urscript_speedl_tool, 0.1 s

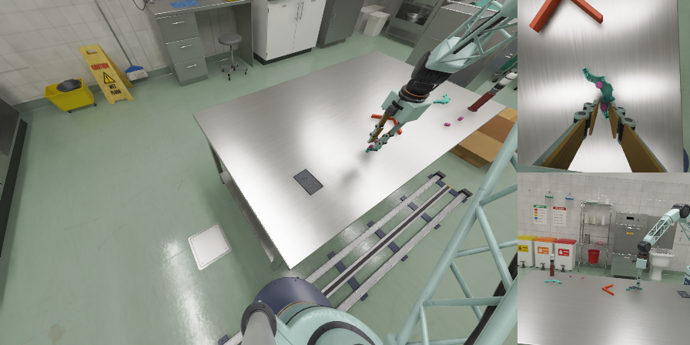R 572 613 601, 0 100 1, 31 0 -95, 27. Base. Head 38 56. Camera 666, 0 83 56, 100 0 0

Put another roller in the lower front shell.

speedl(in_tool([-0.001, 0.001, -0.058, 0.00, 0.00, 0.00]), a=5)
rq_move(216)
set_base([0.000, 0.000, 0.00])
set_head([0.00, 0.00])
